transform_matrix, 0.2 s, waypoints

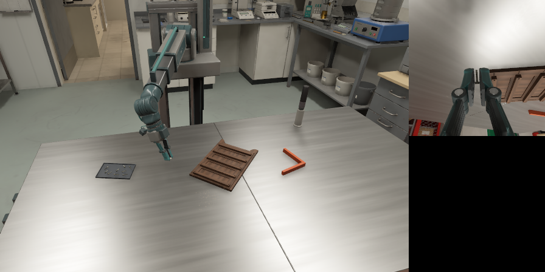R 711 -175 87, 25 27 -93, -70 71 2, 6. Base. Camera 1616 -243 773, -81 20 -55, 24 97 0
matrix: -0.666 -0.702 0.253 0.711 -0.648 0.712 0.271 -0.175 -0.370 0.017 -0.929 0.087; gripper: 0.006
base: 0.000 0.000 0.000

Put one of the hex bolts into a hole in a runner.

matrix: -0.553 -0.718 0.422 0.734 -0.553 0.695 0.458 -0.108 -0.623 0.020 -0.782 0.077; gripper: 0.005
